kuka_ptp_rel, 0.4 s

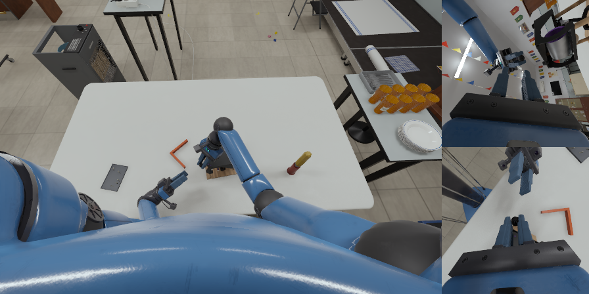R joints -32 18 81 32 -103 74, 393 117 222, -36 39 -85, 60 79 10, 16. L joints 47 -5 50 98 -113 -84, 337 194 198, 54 -76 36, 70 18 -69, 30. Torso joints 831. Base. Camera 94 6 977, 46 4 -89, 9 -100 0

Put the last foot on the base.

R: PTP_REL {A1 -7.69, A2 -1.51, A3 7.75, A4 -24.79, A5 -2.31, A6 -1.14}
R: GRIP(0.4)
L: PTP_REL {A1 -0.06, A2 -0.01, A3 0.02, A4 0.03, A5 0.05, A6 0.00}
